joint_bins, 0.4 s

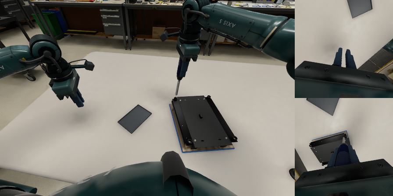R joints 100 10 -91 61 -82 96 -52, 558 -50 985, 0 -1 -100, 98 21 -1, 29. L joints 78 75 -73 119 -89 94 -22, 380 326 918, 2 -4 -100, -91 -42 0, 12. Torso joints 332. Base. Head 10 45. Camera 110 14 1262, 70 12 -71, 17 -98 0

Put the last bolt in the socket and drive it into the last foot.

126 128 127 124 127 126 117 0 127 128 126 128 122 131 129 28 128 128 128 128 128 128
